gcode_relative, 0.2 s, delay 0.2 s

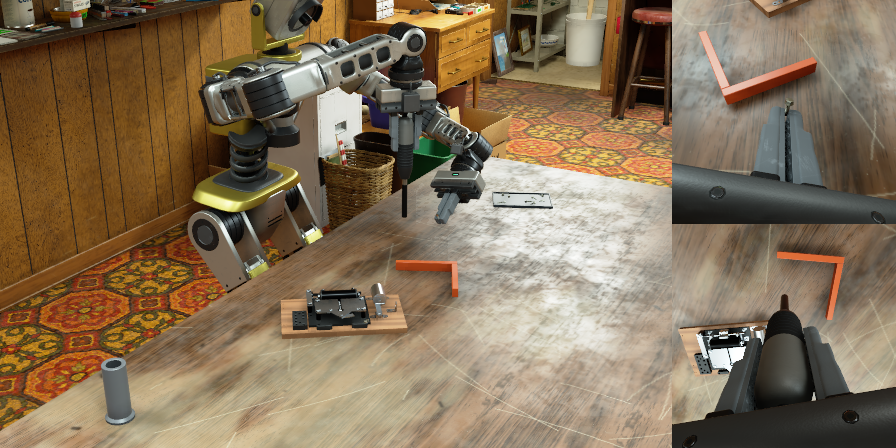R 452 -151 301, -1 1 -100, 72 70 0, 32. L 456 19 83, 0 -84 -54, -98 11 -18, 2. Base. Camera 1278 -1694 853, -50 78 -38, 84 53 -2

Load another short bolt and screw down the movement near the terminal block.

T1 G91 G1 X0.0 Y0.0 Z0.0 A0.0 B0.0 C0.0 S0.0
T2 G91 G1 X-1.4 Y-41.7 Z4.2 A-6.4 B3.9 C1.1 S0.2
